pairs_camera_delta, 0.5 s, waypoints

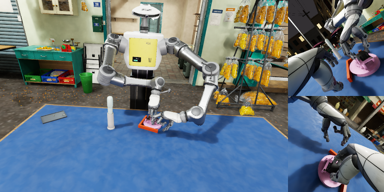R 72 141 1058, -2 90 43, -29 40 -87, 29, tips 15 27 134, 26 72 135, 7 73 136, -11 46 62. L 90 177 945, -53 71 46, 82 56 7, 60, tips 12 -13 134, 26 -89 136, 7 -88 136, -11 -43 71. Base. Camera 628, 5 -90 -43

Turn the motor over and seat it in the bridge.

R: position x=+0 y=+0 z=+0 grip=-14 thumb thumb_x=+2 thumb_y=+8 thumb_z=-2 index index_x=-1 index_y=-3 index_z=-1 middle middle_x=+0 middle_y=-5 middle_z=-2 ring ring_x=+0 ring_y=+0 ring_z=+0 | L: position x=+0 y=+0 z=+0 grip=+1 thumb thumb_x=+0 thumb_y=+0 thumb_z=+0 index index_x=+0 index_y=+0 index_z=+0 middle middle_x=+0 middle_y=+0 middle_z=+0 ring ring_x=+0 ring_y=+0 ring_z=+0
